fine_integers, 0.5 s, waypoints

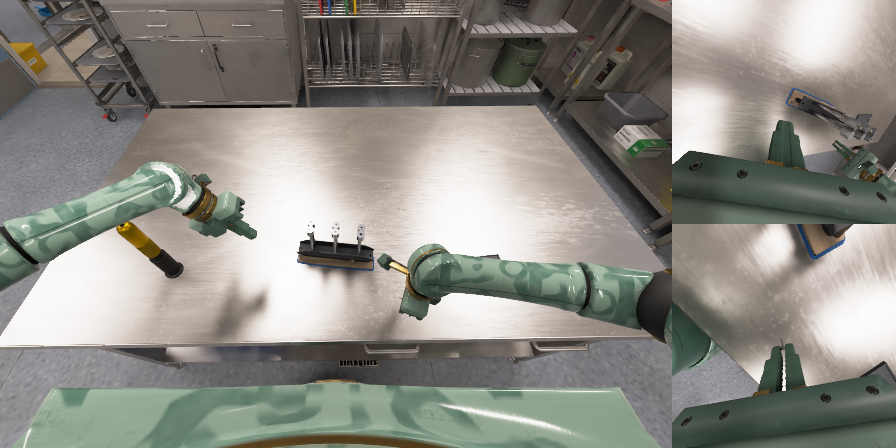R 333 -173 804, 9 -1 -100, 93 -36 9, 6. L 460 203 902, 5 -50 -86, 9 -86 50, 0. Base. Head 0 55. Camera 117 0 1430, 57 0 -82, 0 -100 0
33253,-17288,80410,25384,17377,1044,577,45999,20256,90219,26092,1403,376,0,0,0,0,-3,9584

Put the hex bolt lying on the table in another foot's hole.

35828,-15269,86012,18414,20591,3238,0,45989,20273,90221,26094,1403,377,33,0,-4,-5,4,9588
